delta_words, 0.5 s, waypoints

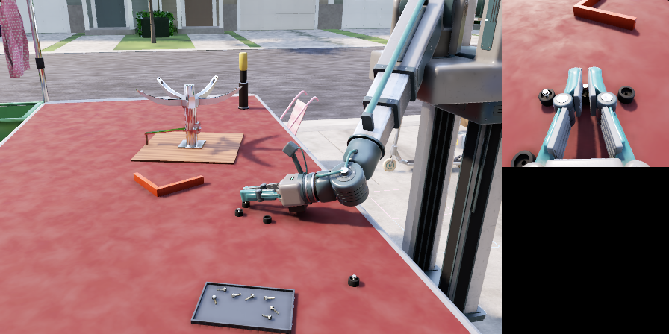R -5 423 922, -91 25 32, 33 0 94, 6. Base. Camera 456, 0 36 93, 100 0 0

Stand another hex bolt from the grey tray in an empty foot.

R left 1 tipaway 0 close 6 B500500500
